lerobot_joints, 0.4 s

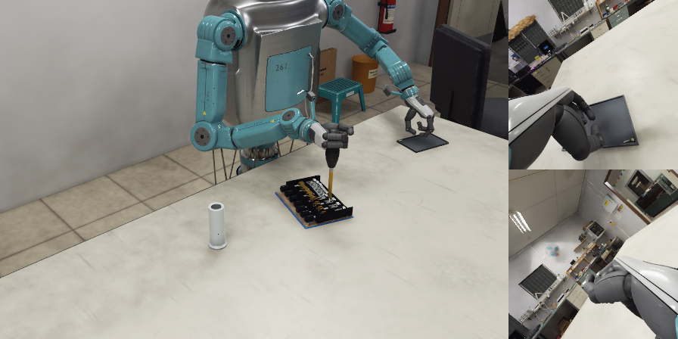R joints 13 17 -21 117 -48 -39 149, 584 -195 223, 86 50 7, 50 -87 3, 0, tips 36 63 103, 20 34 72, 6 34 71. L joints 7 59 -22 121 25 -57 60, 452 320 20, 6 -16 -98, -98 -20 -3, 3, tips 18 -34 106, 18 -60 108, 7 -43 74. Torso joints 260. Base. Camera 1350 -1232 823, -65 58 -48, 67 75 0
{"right_j1.pos": 13.2, "right_j2.pos": 16.9, "right_j3.pos": -20.8, "right_j4.pos": 116.7, "right_j5.pos": -47.6, "right_j6.pos": -39.2, "right_j7.pos": 148.7, "right_grip.pos": 0, "right_thumb_x.pos": 35.8, "right_thumb_y.pos": 62.8, "right_thumb_z.pos": 102.6, "right_index_x.pos": 19.5, "right_index_y.pos": 34.5, "right_index_z.pos": 72.2, "right_middle_x.pos": 5.5, "right_middle_y.pos": 33.5, "right_middle_z.pos": 71.3, "left_j1.pos": 7.4, "left_j2.pos": 59.5, "left_j3.pos": -21.6, "left_j4.pos": 121.1, "left_j5.pos": 25.1, "left_j6.pos": -56.8, "left_j7.pos": 60.4, "left_grip.pos": 3, "left_thumb_x.pos": 17.7, "left_thumb_y.pos": -34.1, "left_thumb_z.pos": 106.2, "left_index_x.pos": 18.4, "left_index_y.pos": -60.1, "left_index_z.pos": 108.1, "left_middle_x.pos": 6.7, "left_middle_y.pos": -43.1, "left_middle_z.pos": 74.3, "t1.pos": 260.2, "forward.pos": 0.0, "left.pos": 0.0, "turn_left.pos": 0.0}

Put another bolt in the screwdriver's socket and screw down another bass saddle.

{"right_j1.pos": 13.4, "right_j2.pos": 17.2, "right_j3.pos": -20.7, "right_j4.pos": 117.2, "right_j5.pos": -46.8, "right_j6.pos": -39.6, "right_j7.pos": 148.2, "right_grip.pos": 0, "right_thumb_x.pos": 34.0, "right_thumb_y.pos": 65.4, "right_thumb_z.pos": 101.3, "right_index_x.pos": 21.8, "right_index_y.pos": 44.5, "right_index_z.pos": 56.3, "right_middle_x.pos": 4.5, "right_middle_y.pos": 44.5, "right_middle_z.pos": 57.3, "left_j1.pos": 7.3, "left_j2.pos": 59.6, "left_j3.pos": -21.6, "left_j4.pos": 121.2, "left_j5.pos": 25.1, "left_j6.pos": -56.8, "left_j7.pos": 60.4, "left_grip.pos": 2, "left_thumb_x.pos": 17.7, "left_thumb_y.pos": -33.9, "left_thumb_z.pos": 106.2, "left_index_x.pos": 18.4, "left_index_y.pos": -60.2, "left_index_z.pos": 108.2, "left_middle_x.pos": 6.7, "left_middle_y.pos": -43.2, "left_middle_z.pos": 74.4, "t1.pos": 260.1, "forward.pos": 0.0, "left.pos": 0.0, "turn_left.pos": 0.0}
